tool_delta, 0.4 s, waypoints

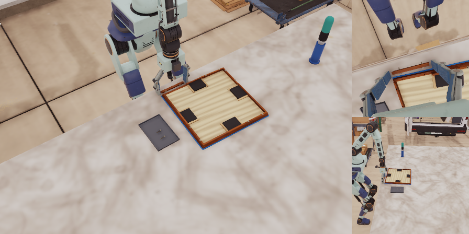R -30 1086 1050, 0 100 0, 85 0 53, 124. Base. Camera 1099, -1 78 63, 100 1 0

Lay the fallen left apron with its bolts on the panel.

R500500502500500500481 B500500500
